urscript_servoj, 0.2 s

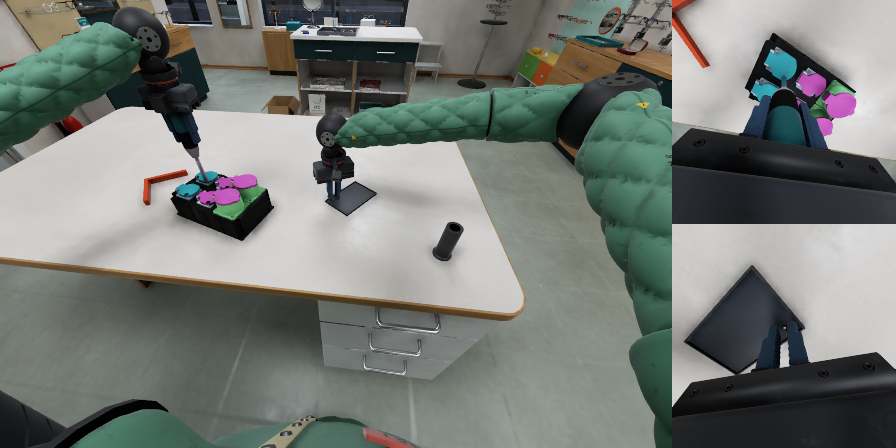R joints 97 18 -106 97 -86 76 -128, 742 90 25, 0 0 -100, -43 90 0, 11. L joints 80 69 -63 110 91 -108 40, 694 461 221, 0 1 -100, -1 -100 -1, 36. Torso joints 520. Base. Camera 143 14 520, 69 8 -72, 12 -99 0
servoj([1.6845, 0.3203, -1.8421, 1.6996, -1.4984, 1.3212, -2.2292]) # right
rq_move(229) # right
servoj([1.3902, 1.1989, -1.1008, 1.9132, 1.5930, -1.8819, 0.6933]) # left
rq_move(172) # left
set_torso([0.520])
set_base([0.000, 0.000, 0.0000])

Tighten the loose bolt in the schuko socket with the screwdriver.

servoj([1.3866, 1.2018, -1.0987, 1.9109, 1.5958, -1.8734, 0.6890]) # left
rq_move(187) # left
set_base([0.000, 0.000, 0.0003])
